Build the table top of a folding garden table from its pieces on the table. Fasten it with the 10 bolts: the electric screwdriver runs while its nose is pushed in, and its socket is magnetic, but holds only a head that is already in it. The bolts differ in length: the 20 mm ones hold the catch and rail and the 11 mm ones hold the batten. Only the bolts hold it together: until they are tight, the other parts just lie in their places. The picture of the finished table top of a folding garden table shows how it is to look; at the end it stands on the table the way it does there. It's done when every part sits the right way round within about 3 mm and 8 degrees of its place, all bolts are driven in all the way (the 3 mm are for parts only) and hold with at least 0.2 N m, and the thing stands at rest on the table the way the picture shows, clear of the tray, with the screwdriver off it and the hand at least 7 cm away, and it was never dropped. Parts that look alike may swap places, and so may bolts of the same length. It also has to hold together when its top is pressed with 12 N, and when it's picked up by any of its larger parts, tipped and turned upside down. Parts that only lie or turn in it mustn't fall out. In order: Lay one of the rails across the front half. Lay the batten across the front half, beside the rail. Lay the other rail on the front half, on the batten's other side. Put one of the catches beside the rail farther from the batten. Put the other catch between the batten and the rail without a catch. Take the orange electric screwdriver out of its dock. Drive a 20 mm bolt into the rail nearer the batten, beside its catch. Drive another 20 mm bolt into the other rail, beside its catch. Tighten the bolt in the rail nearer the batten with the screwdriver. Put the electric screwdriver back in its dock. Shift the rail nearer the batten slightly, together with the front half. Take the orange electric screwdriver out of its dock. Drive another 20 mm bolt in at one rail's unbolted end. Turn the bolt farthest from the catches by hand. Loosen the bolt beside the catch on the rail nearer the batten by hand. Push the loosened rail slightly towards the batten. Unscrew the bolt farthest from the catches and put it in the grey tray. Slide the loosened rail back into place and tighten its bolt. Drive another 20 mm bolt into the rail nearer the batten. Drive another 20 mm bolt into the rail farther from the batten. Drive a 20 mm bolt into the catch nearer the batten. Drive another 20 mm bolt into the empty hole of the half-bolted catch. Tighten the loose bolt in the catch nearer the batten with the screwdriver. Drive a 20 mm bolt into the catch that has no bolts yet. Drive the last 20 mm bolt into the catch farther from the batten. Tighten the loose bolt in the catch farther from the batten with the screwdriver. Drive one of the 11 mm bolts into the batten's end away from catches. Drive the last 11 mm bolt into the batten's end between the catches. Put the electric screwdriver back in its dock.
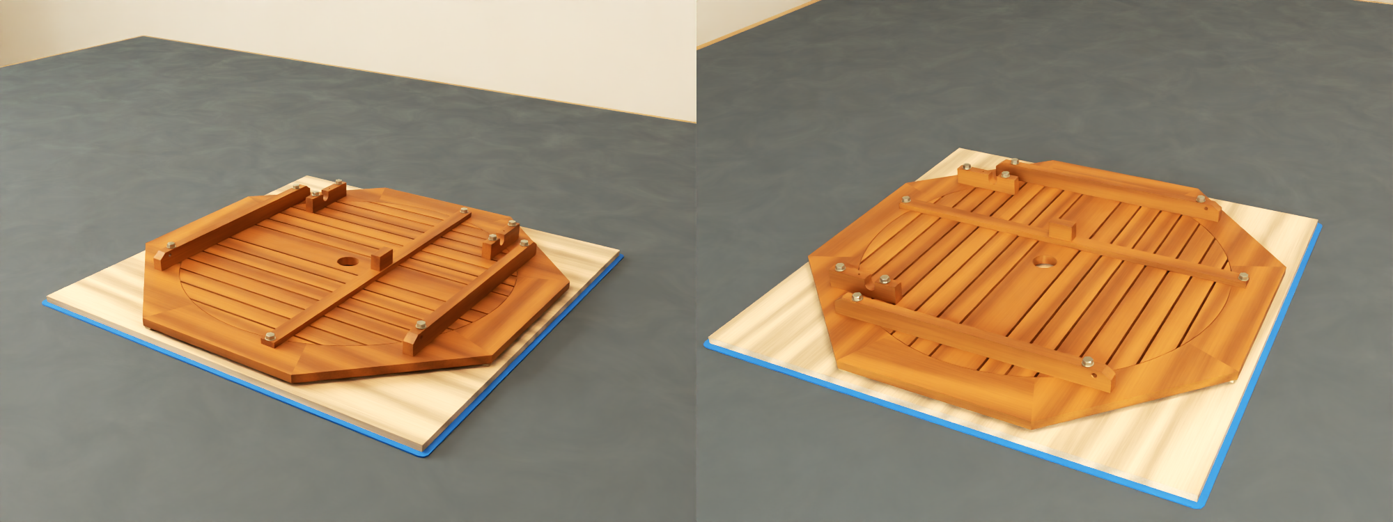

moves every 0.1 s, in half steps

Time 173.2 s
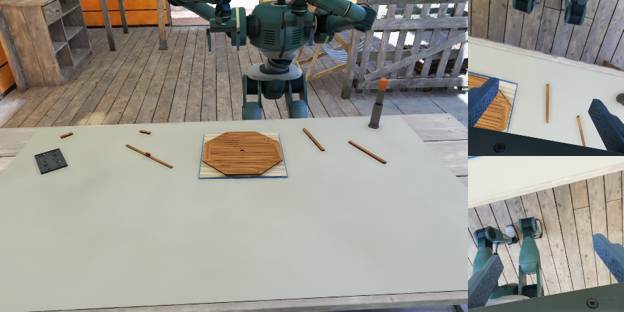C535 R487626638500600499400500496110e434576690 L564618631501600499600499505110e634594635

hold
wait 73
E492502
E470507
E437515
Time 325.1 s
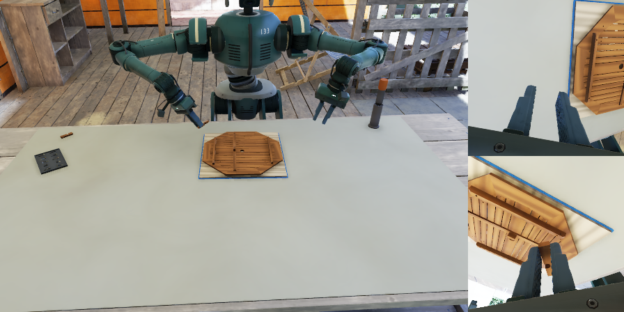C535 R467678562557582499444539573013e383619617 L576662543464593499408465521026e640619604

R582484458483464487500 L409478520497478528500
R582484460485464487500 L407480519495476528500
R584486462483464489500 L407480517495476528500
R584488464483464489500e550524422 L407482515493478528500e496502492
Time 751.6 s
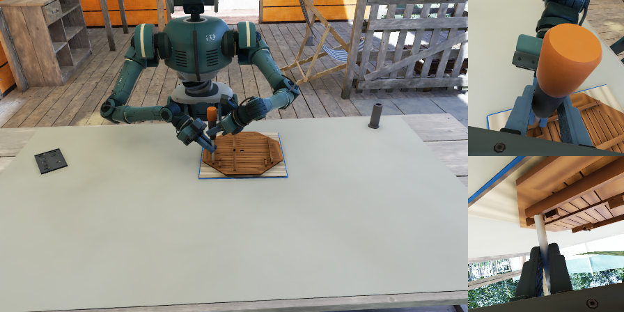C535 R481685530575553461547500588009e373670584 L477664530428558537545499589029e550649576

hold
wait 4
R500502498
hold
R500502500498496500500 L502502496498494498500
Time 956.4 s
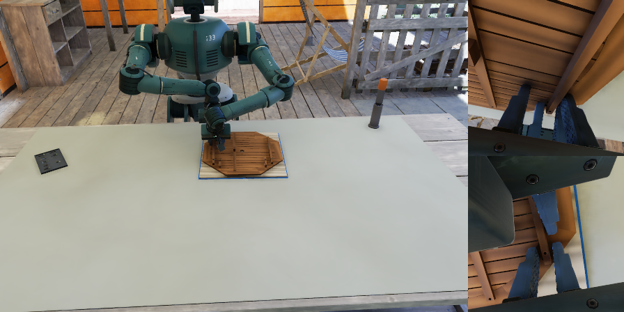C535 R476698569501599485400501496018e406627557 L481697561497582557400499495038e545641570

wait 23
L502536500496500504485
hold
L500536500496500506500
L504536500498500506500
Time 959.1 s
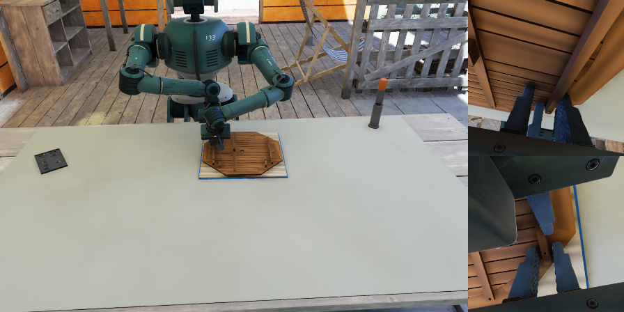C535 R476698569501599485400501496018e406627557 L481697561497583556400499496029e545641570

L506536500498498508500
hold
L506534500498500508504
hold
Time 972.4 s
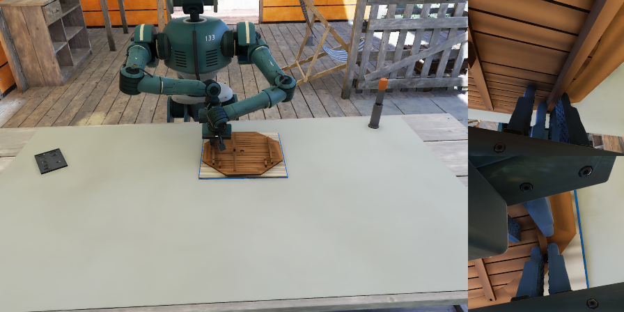C535 R476698569501599486400500496007e407627557 L481697561491583556400493495026e547643572

L520538503498500506500
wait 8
R514482499500500496500
hold
hold
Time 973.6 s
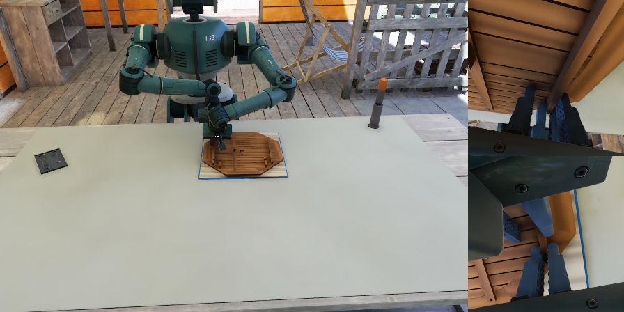C535 R476698569501599486400500496007e407627557 L481697561490582556400492495026e548643572

Le513522517
hold
R518480499
R522478499500498494500
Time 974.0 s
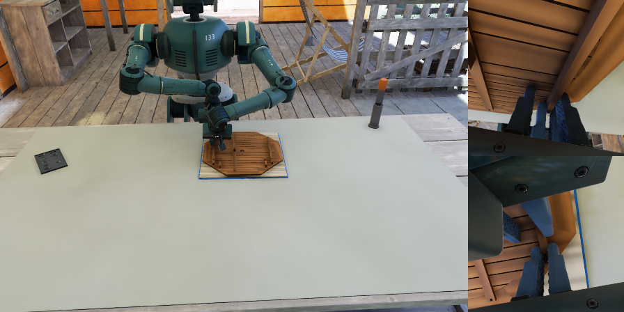C535 R476698569500599486400500496007e407626557 L481697561490582556400492495026e548644573

hold
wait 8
L522538503
L522538503498500504500
hold
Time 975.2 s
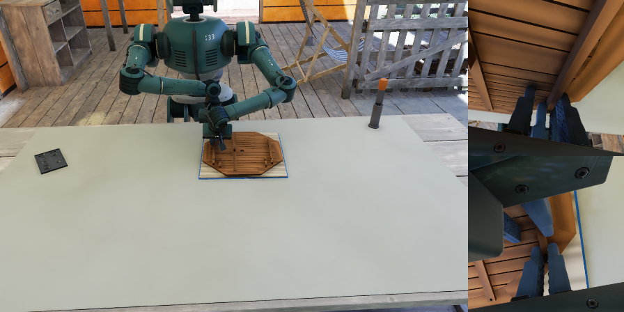C535 R477698569501599486400500496007e407626557 L481697561490582556400492495026e548644573

L522538501498500506500
hold
hold
hold
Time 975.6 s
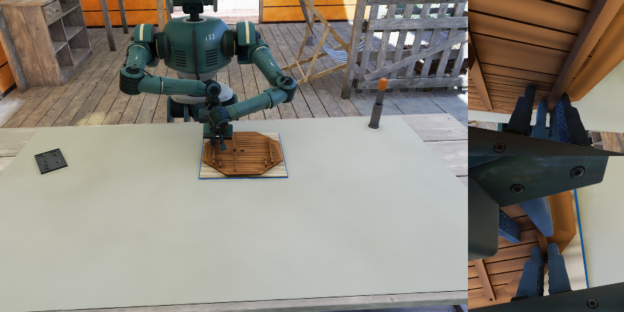C535 R477698569501599486400500496007e407626557 L481697561489582556401490495026e548644573

hold
hold
hold
hold
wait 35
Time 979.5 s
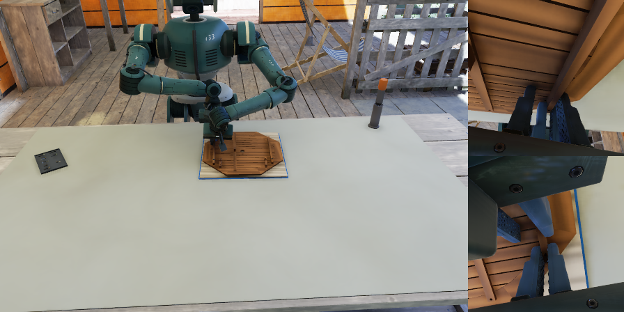C535 R477698569501599486400500496007e407627557 L481697561489582556401490495026e548644573

R514486499498498496500
R506496498498498498500
R502500498
R500502498500500500500
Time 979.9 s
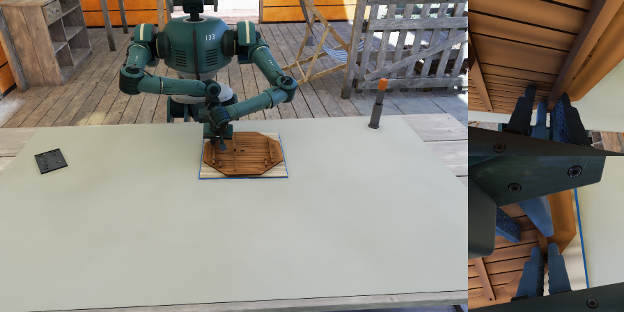C535 R477698569502599486400501496007e407626557 L481697561489582556401490495026e548644573

hold
hold
hold
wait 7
L520540501498500500526
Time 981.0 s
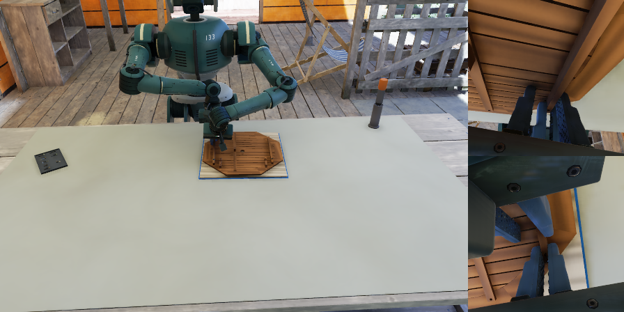C535 R477698569502599486400501496007e406627557 L481697561489582556401490495026e548644573

hold
L524538501498500498500
L532540502498500492500
hold
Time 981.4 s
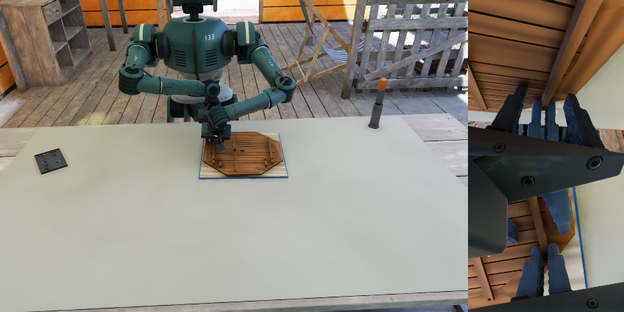C535 R476698569502599485400501496007e406627557 L479697561488582556401488495046e547644573

L538542502498500490500
L538542502499500488500
L540542504499502488500
L540542504499502488500
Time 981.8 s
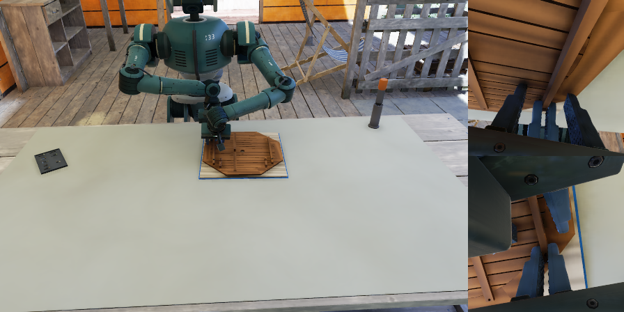C535 R476698569501599485400501496007e406627557 L479697561489582556401491494046e547644573

L538542504499502488500
L536542504499502488500
R504500498500500500500 L530542503
hold
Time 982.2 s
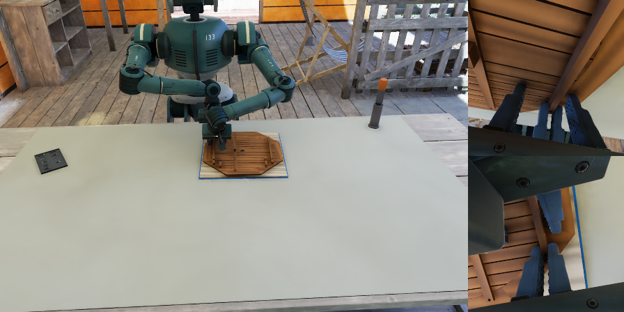C535 R476698569501599485400500496007e406626557 L481697561494583556400496495049e546643572

L522540505498500498500
hold
hold
hold
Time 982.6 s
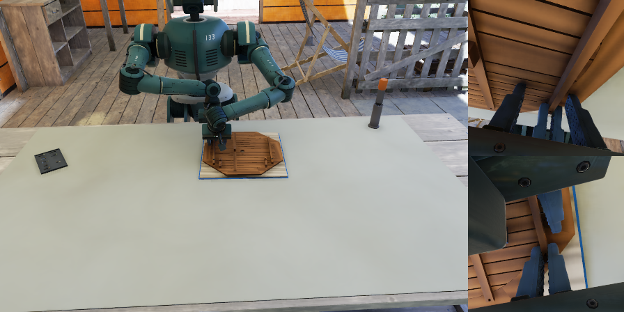C535 R476698569501599485400501496007e406626557 L481697561494583556400497495049e546643572

hold
hold
hold
hold
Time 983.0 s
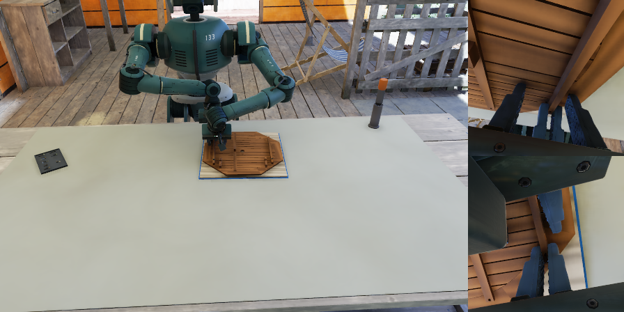C535 R476698569501599485400501496007e406626557 L481697561494583556400497495049e546643572

hold
hold
hold
hold
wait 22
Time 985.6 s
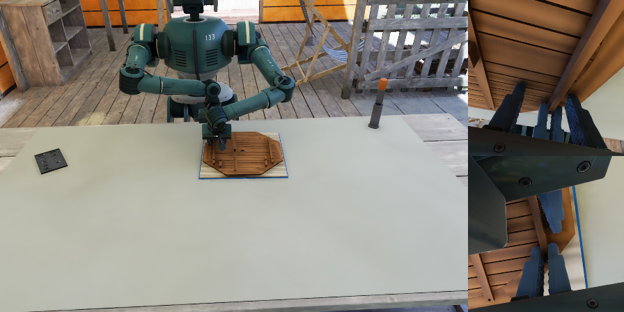C535 R476698569501599485400501496007e406626557 L481697561494583556400497495049e546643572

hold
hold
hold
hold
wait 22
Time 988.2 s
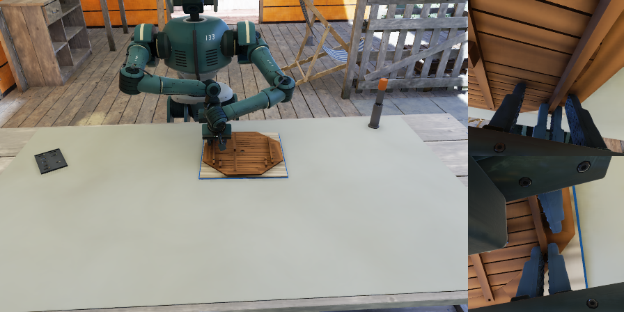C535 R476698569501599485400501496007e406626557 L481697561495583556400497495049e546643572

L522540505500500498492
hold
L516538505498500500500
hold
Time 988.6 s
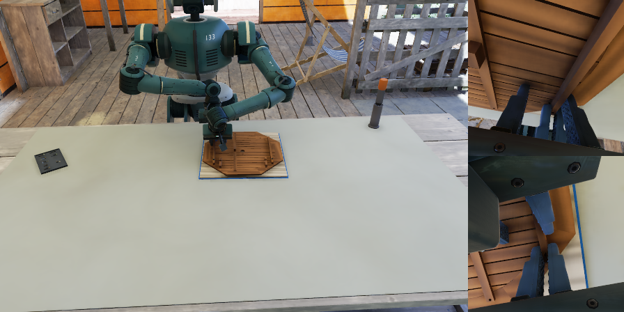C535 R477698569501599485400501496007e406626557 L483697561496583556400498495040e546643572

L514538505498500498500
hold
L514538505498500498500
hold
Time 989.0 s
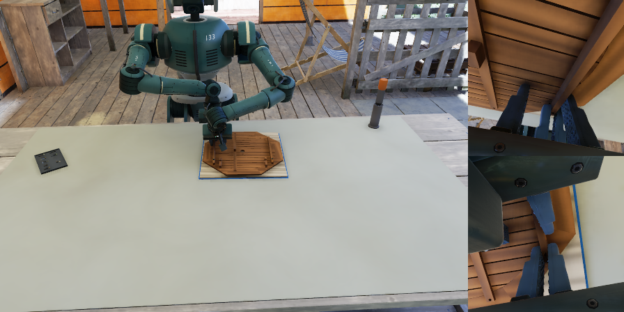C535 R477698569501599485400501496007e406626557 L483697561496583556400499495040e546643572

hold
hold
hold
hold
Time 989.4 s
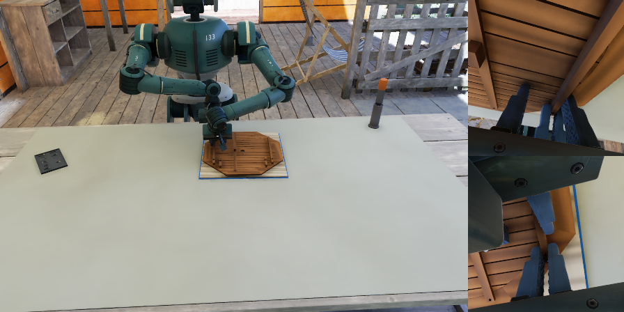C535 R477698569501599485400501496007e406626557 L483697561496583556400499495040e546643572

hold
hold
hold
Le506522510
hold
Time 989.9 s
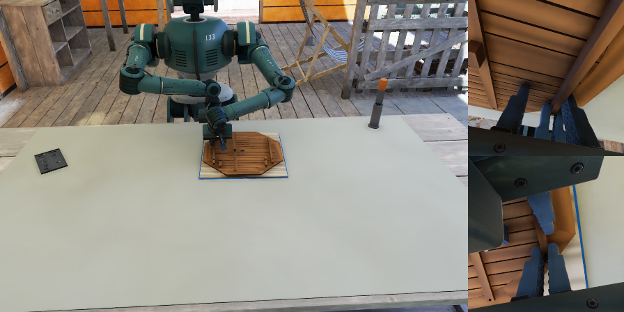C535 R477698569501599485400501496007e406627557 L483697561496583556400499495040e546644572

hold
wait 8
R502498498
R504492498
R504490498
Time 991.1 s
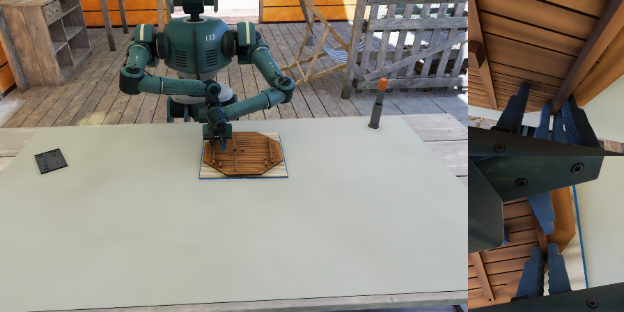C535 R477698569501599485400500496007e406626557 L483697561496583556400499495040e546644572

hold
hold
R504490498
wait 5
R502488498
R498486498
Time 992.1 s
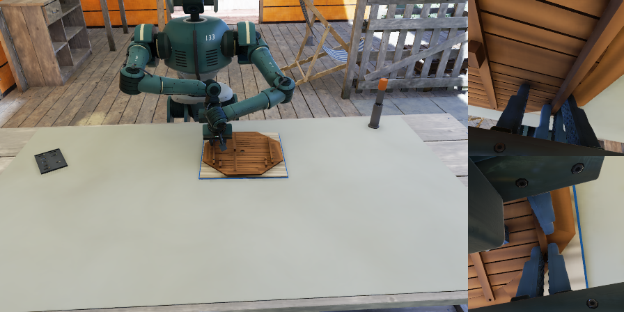C535 R477698569501599486400500496007e407626557 L483697561496583556400499495040e546644572

hold
hold
hold
hold
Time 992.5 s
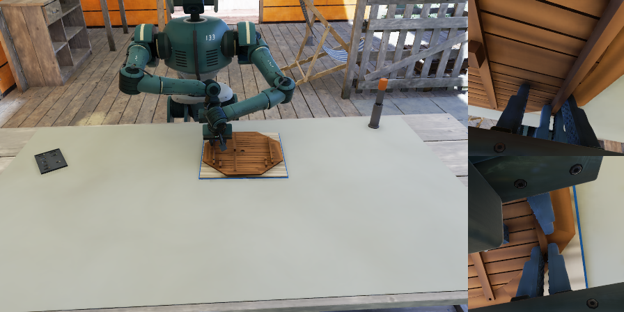C535 R477698569502599486400501496007e406626557 L483697561496583556400499495040e546644572

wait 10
L514538505498502498497
L516538505
hold
L520538505498500498507
hold
L522538505
L524538505
L524538505
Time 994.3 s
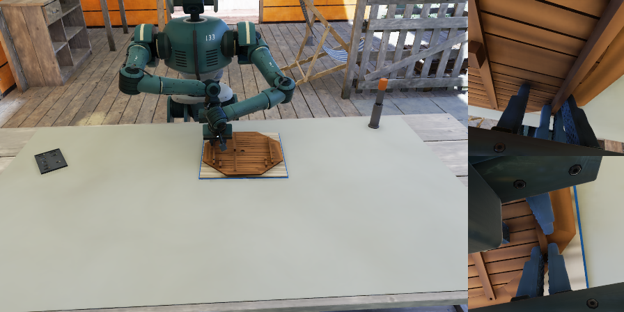C535 R477698569502599486400501496007e406626557 L483697561496583556400499495039e546644572

hold
hold
hold
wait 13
R494486498
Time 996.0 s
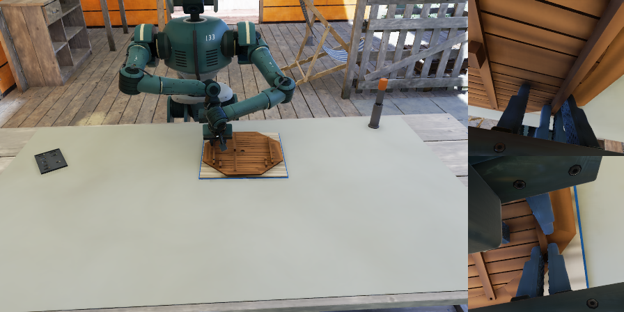C535 R477698569502599486400502496007e406626557 L483697561496583556400499495039e546644572

R492488498
R490488498
hold
hold
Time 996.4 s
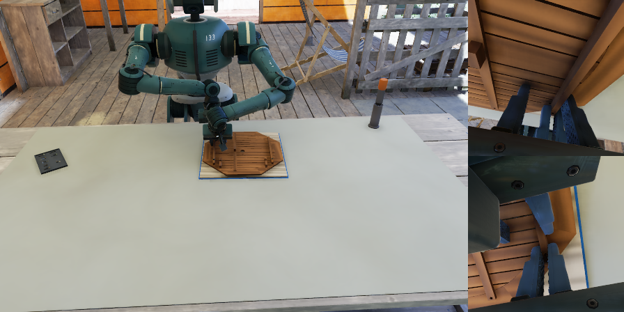C535 R477698569503599486400502496007e406627557 L483697561496583556400499495039e546644572

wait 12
L524538505498500498490
L526538505
hold
L528538505
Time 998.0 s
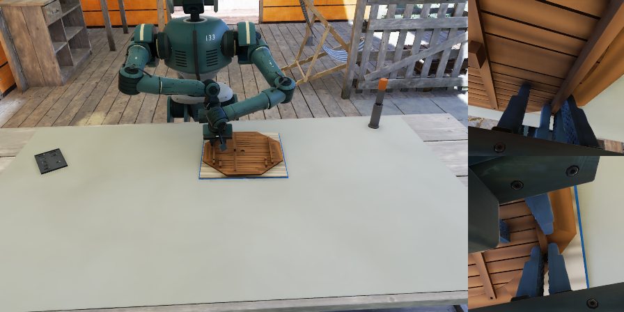C535 R477698569503599486400503496007e406627557 L483697561496583556400499495039e546644572

L530538505498500500500
hold
hold
hold
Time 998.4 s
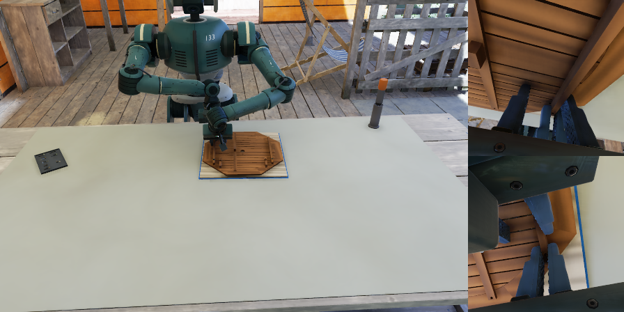C535 R477698569503599486400503496007e406627557 L483697561496583556400499495039e547644572

hold
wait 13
R488486497
R486486497
hold
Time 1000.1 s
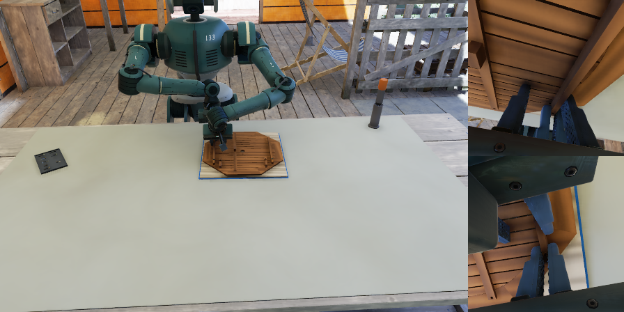C535 R477698569504599486400503496007e405627557 L483697561496583556400498495039e547644572

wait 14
L530540505
hold
L528540505498500500500
L528540505498500502500
hold
hold
hold
hold
hold
hold
hold
hold
hold
hold
hold
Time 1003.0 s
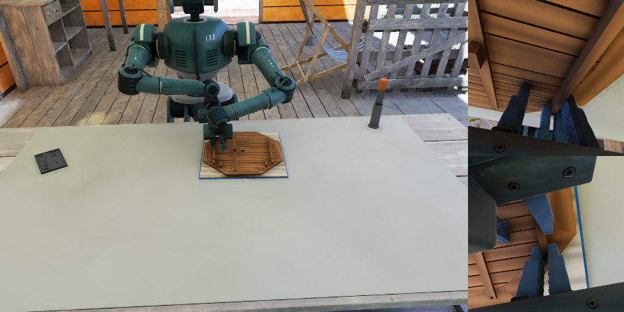C535 R477698569504599486400503496007e405627557 L483697561495583556400498495039e547644572

hold
hold
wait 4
R488486497
R494484498
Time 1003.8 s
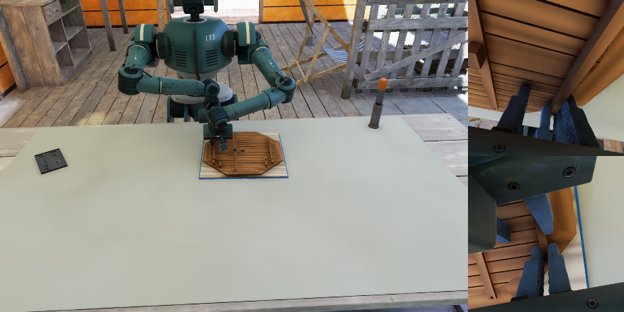C535 R477698569503599486400503496007e405627557 L483697561495583556400498495039e547644572

R496484498
hold
hold
hold
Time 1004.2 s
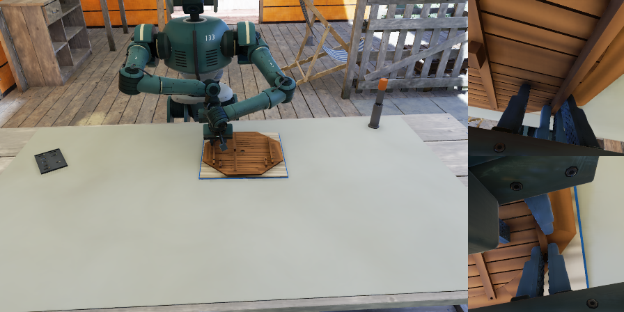C535 R477698569502599486400502496007e406626557 L483697561495583556400498495039e547644572

hold
hold
hold
hold
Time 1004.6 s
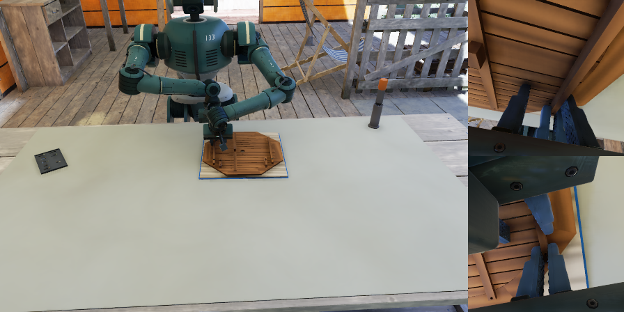C535 R477698569502599486400502496007e406626557 L483697561495583556400498495039e547644572

hold
hold
hold
hold
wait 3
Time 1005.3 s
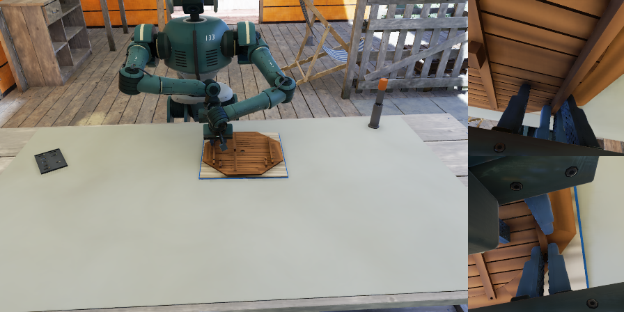C535 R477698569502599486400502496007e406626557 L483697561495583556400498495039e547644573

hold
R502482498
R506482498
R508482498
